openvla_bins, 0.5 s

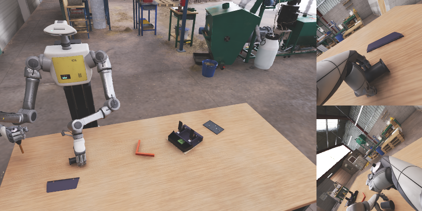R -726 137 1166, 90 -18 40, 43 54 -72, 0, tips 22 61 116, 21 38 77, 6 37 76, -9 33 71. L -525 360 1378, -10 83 55, -43 -54 72, 63, tips 12 -11 134, 25 -91 135, 7 -90 135, -11 -92 131. Base. Camera 1892, 4 -81 -58

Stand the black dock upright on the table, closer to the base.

128 128 128 128 128 128 0 128 128 128 128 128 128 128 128 128 128 128 128 128 128 128 128 128 128 135 128 125 128 128 131 128 128 129 128 128 133 128 128 128 128
